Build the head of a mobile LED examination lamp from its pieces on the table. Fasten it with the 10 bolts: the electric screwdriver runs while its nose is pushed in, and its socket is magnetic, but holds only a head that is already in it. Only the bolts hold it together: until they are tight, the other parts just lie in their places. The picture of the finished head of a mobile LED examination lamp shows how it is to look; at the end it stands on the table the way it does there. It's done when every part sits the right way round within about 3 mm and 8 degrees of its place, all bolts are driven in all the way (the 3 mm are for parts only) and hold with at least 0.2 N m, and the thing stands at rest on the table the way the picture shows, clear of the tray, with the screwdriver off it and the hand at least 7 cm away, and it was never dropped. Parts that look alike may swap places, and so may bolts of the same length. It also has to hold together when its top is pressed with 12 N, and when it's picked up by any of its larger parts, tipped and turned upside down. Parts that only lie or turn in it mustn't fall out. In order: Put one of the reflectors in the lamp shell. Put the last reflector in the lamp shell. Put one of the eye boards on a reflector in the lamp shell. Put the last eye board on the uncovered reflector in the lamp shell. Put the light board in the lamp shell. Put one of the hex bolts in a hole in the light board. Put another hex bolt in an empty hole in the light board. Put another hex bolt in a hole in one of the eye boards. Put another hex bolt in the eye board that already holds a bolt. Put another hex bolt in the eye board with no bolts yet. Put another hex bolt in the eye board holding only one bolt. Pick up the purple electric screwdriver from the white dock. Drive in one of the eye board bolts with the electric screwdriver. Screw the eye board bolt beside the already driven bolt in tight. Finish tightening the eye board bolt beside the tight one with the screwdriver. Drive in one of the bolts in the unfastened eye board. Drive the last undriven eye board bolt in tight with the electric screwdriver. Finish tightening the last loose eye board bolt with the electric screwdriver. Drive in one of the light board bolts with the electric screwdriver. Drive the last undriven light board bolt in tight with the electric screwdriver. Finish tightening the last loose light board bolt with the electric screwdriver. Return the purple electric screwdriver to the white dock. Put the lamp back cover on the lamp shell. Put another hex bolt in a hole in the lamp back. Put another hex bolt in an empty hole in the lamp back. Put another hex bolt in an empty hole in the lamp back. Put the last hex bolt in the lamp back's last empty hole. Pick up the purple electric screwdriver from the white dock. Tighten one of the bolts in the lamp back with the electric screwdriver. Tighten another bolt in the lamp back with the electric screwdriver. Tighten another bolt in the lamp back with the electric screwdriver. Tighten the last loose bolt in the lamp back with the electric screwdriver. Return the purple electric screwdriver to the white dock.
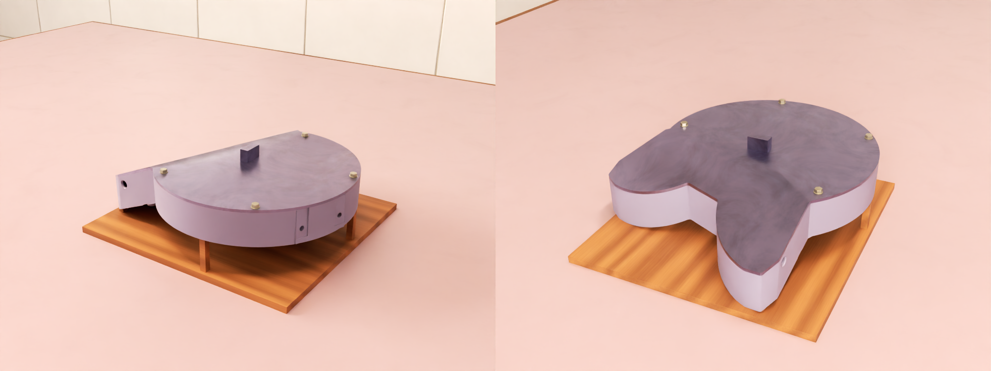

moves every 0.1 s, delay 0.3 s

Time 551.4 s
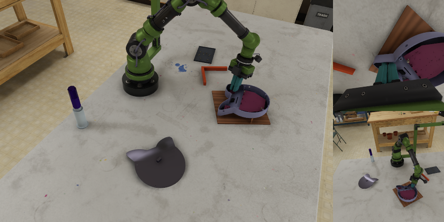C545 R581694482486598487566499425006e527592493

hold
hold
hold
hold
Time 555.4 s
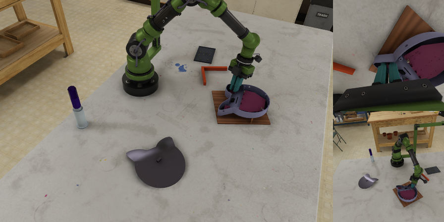C545 R581694482486598487566499425010e527592493

hold
hold
hold
hold
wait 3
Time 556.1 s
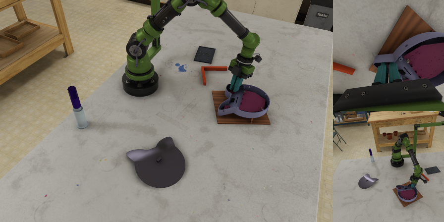C545 R581694482486598487566499425010e527592493

hold
hold
hold
hold
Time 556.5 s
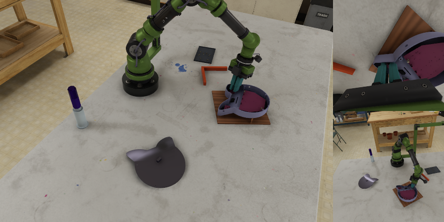C545 R581694482486598487566499425010e527592493

hold
hold
hold
hold
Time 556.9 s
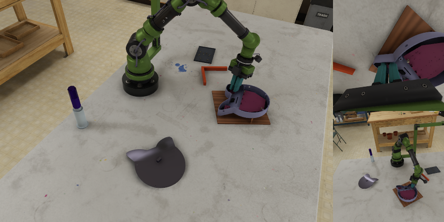C545 R581694482486598487566499425010e527592493

hold
hold
hold
hold
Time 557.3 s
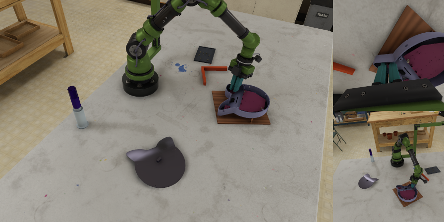C545 R581694482486598487566499425010e527592493

hold
hold
hold
hold
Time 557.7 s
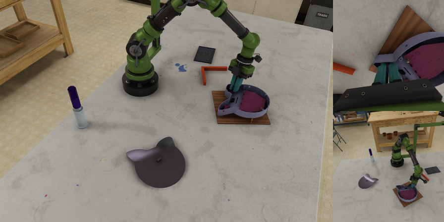C545 R581694482486598487566499425010e527592493

hold
hold
hold
hold
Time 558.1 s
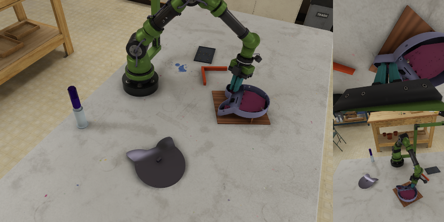C545 R581694482486598487566499425010e527592493

hold
hold
hold
hold
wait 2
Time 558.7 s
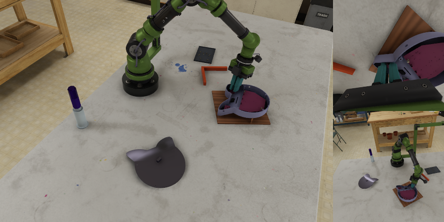C545 R581694482486598487566499425010e527592493

hold
hold
hold
hold
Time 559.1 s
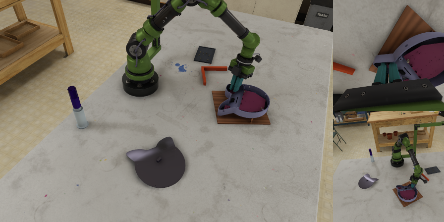C545 R581694482486598487566499425010e527592493

hold
hold
hold
hold
hold
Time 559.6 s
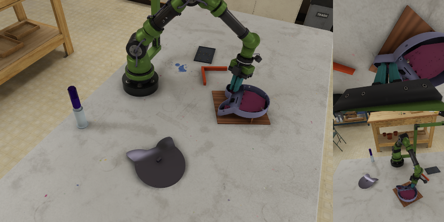C545 R581694482486598487566499425010e527592493

hold
hold
hold
hold
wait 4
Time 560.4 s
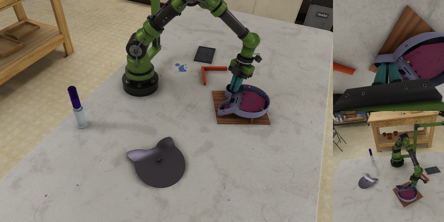C545 R581694482486598487566499425010e527592493

hold
hold
hold
hold
hold
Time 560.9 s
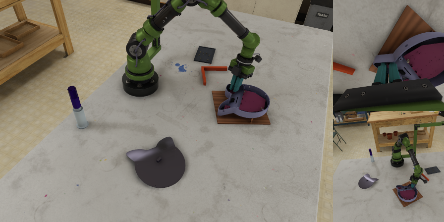C545 R581694482486598487566499425010e527592493

hold
hold
hold
hold
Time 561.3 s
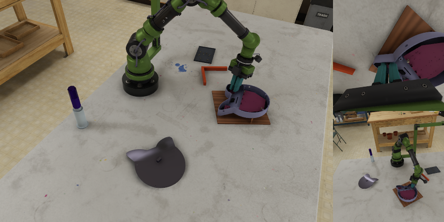C545 R581694482486598487566499425010e527592493

hold
hold
hold
hold
hold
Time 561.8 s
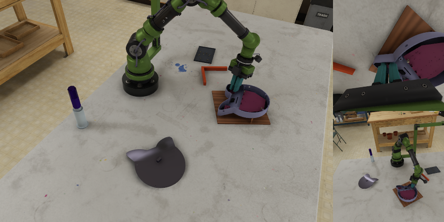C545 R581694482486598487566499425010e527592493

hold
hold
hold
hold
hold
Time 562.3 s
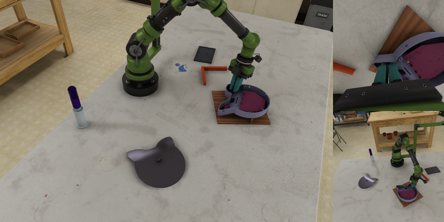C545 R581694482486598487566499425010e527592493

hold
hold
hold
hold
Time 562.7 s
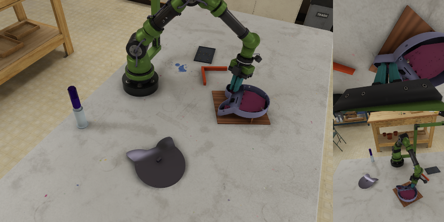C545 R581694482486598487566499425010e527592493

hold
hold
hold
hold
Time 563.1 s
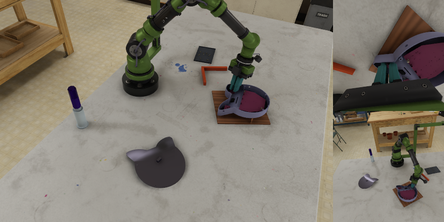C545 R581694482486598487566499425010e527592493

hold
hold
hold
R500493501
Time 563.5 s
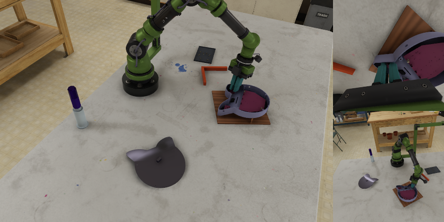C545 R581694482486598487566499425010e527592493

R500483501
R498473504501499499500
R495468509501499498503
R490467519502497495500
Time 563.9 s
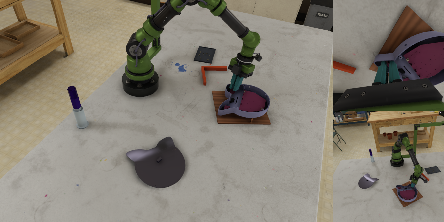C545 R581693482486598487566499425010e526591494

R485467529504495492500
R482473537505494491500
R480481542506493491500
R478489545508493490500
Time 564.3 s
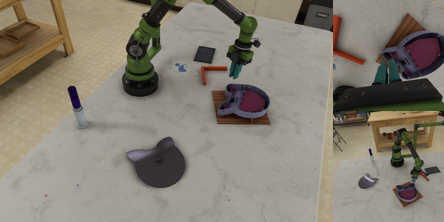C545 R578678489493599489569497427011e517584496

R477496546509493490500
R477500547510493492500
R477500548511492493500
R478501548512492493500
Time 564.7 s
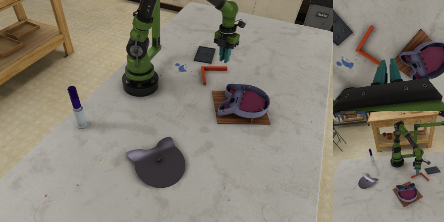C545 R570671505507600497574493434013e499576500

R478503547512492494500
R477510544512493495500
R478519541512493496500
R482526535511493498500
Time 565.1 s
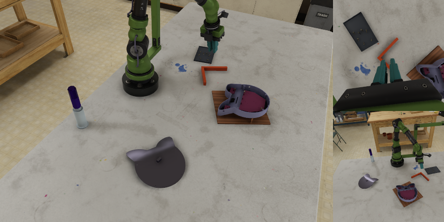C545 R561671526518597515581493442013e487573502

R485530529509495499500
R490530521506497499500
R494529514504497499500
R498524508
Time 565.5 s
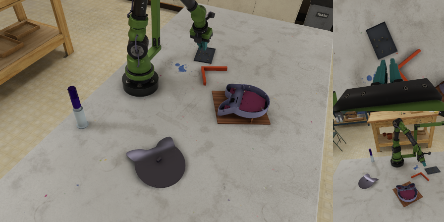C545 R551680545522591535587498451013e486573503

R500518503
R500511501501500500500
hold
hold
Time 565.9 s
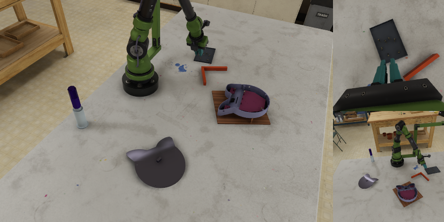C545 R549692551522589540589499454013e499576503

hold
hold
hold
hold
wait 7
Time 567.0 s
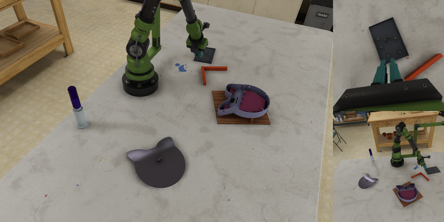C545 R549694551522589540588500453013e503577501

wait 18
R503502506503500499500
R506505514507501497500
R508506516508501496500e545531445
R508507514507500496500e543538448
R506509510505500497500
R504510506
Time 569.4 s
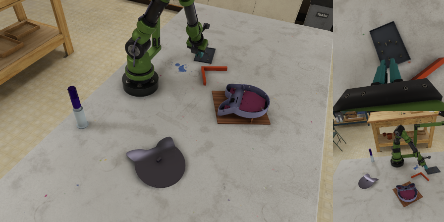C545 R550695555524586546588500453013e510581494

R502509503
R501507502
R500505501
R500504501
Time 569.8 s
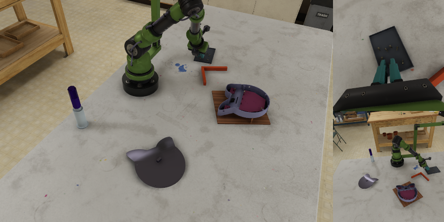C545 R553699558527582550588500453013e525594478

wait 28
R501501500
hold
hold
R501501500500500500494
hold
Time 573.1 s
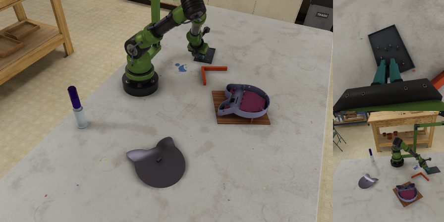C545 R553701559527582550588500453013e527597478

hold
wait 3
R500501500500500500497
hold
hold
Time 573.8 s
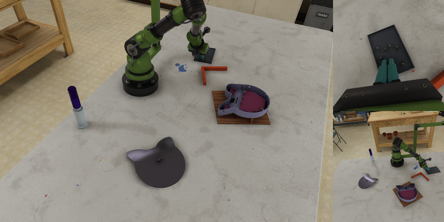C545 R553701559527582550588500453006e527597478

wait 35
R500494500
R500485500
R501480499499500500500
R501479498497500500500
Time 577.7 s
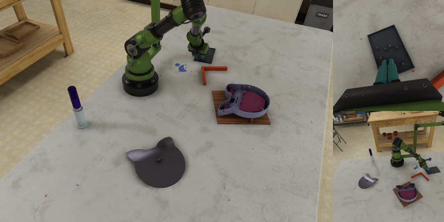C545 R553701559527582550588500453006e528597477

R502479498496499499500
R503476499496499498500
R504472499496499499500
R504470498495499499500
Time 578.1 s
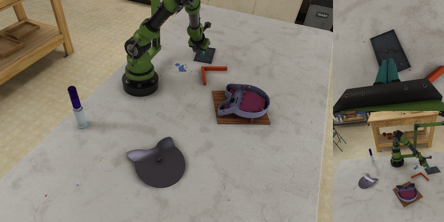C545 R553695558527583549588499453006e516585487

R503472495494500499500
R505468494492499499500
R507463494490498499500
R509461493487498499500
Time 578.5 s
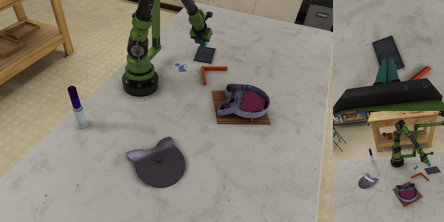C545 R555681558528586544589494455006e494574505

R510465491484497499500
R512474490482497499500
R514486490482497500500
R514495490482496501500
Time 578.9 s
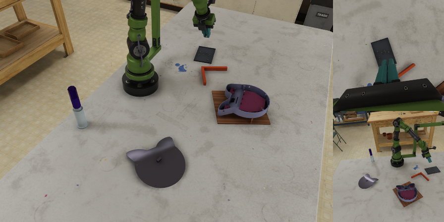C545 R557666555528591531590486458006e483573505

R514499490482496501500
R514501489482496502500
R514502489482496503500
R514501489482496504500
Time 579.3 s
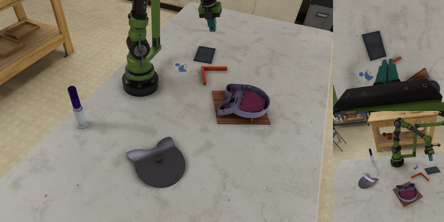C545 R563658551527596507592477467006e487573507

R513501490483496505500e528510511
R513502490483496506500
R513503490483497507500
R513508490484497508500
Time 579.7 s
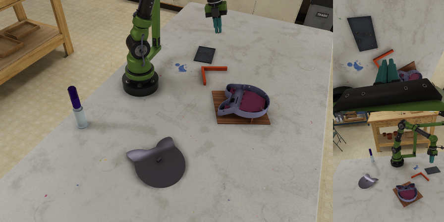C545 R569658546523596482594474480006e498576512

R512517490484497508500
R512528489485497509500
R511539490486497509500
R511545491487498508500
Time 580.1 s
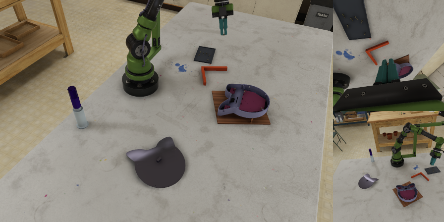C545 R575660541514590460598481491006e510582518

R509544493490498507500
R507540495493498506500
R505535495495499504500
R504530496496500502500
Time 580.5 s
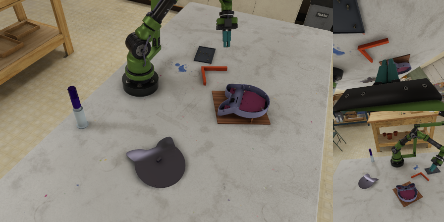C545 R580676537504581441600493497006e523595527

R503524499498500501500
R501516501
R500507501
R500502500
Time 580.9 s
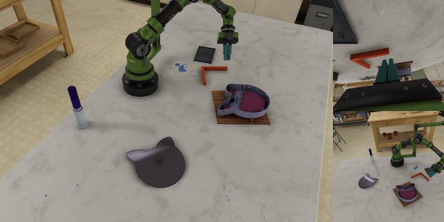C545 R582692535499575434600500499006e531606533

hold
hold
hold
hold
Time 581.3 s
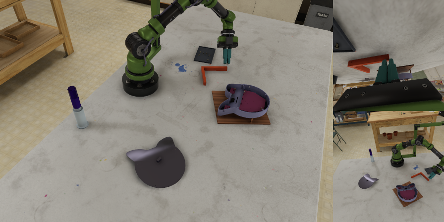C545 R583696535499575434600501499006e533609534

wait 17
R500503500
R500507500
R500508500
R500505500
R500503500
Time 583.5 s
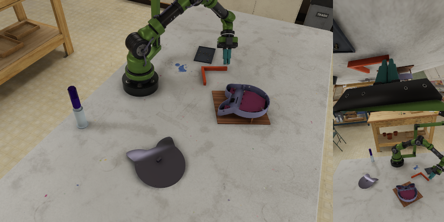C545 R583697535499575434600501499006e533609534

R500503500
hold
hold
hold
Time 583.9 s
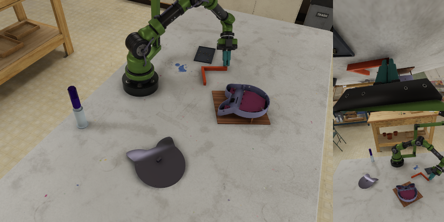C545 R583699535499575434600501499006e534610534

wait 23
R500501500500500500509
hold
hold
hold
hold
hold
hold
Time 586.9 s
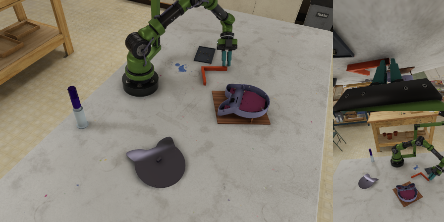C545 R583699535499575433600500499015e534611534

hold
R500499499503500500500
R500497497507500500500
R500494495511500500500
R500492494514500500500
R500492494514500500500
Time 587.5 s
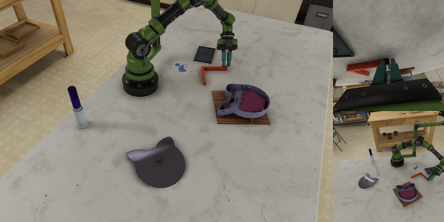C545 R583699535499577436600500499015e534610533

R499495494514500500500
R499498494513500500500
R500501495511501500500
R500502497508501500500
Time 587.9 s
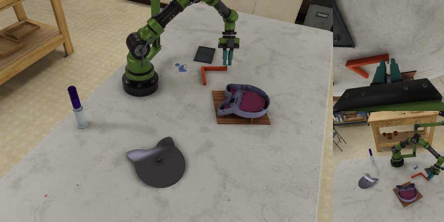C545 R583696532499587450600500499015e532601523

hold
hold
hold
hold
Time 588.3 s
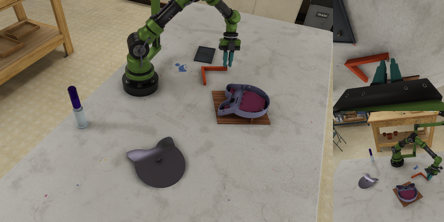C545 R582696530500594466600500499015e530597515

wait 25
R501500500
hold
hold
R500500500500500500492
hold
hold
hold
hold
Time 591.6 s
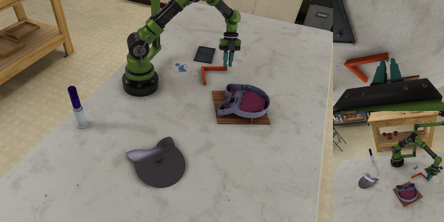C545 R583696530499594466600500499015e530597515

R500500500500500500497
hold
hold
hold
